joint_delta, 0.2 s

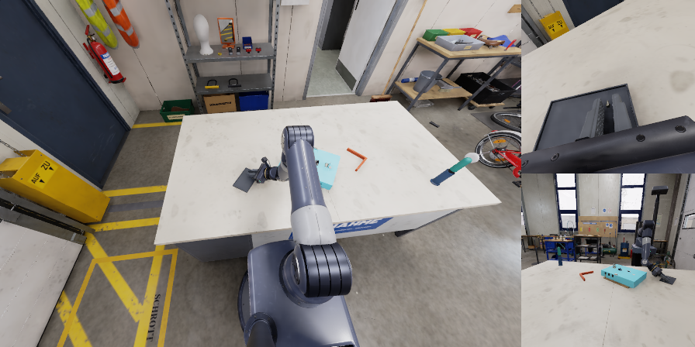R joints 3 85 73 104 54 25, 621 150 19, 44 77 -46, 86 -50 0, 16. Torso joints 586. Base. Head -6 54. Camera 15 146 842, 58 -6 -81, -10 -99 0

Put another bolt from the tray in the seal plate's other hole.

R499501500501500500497
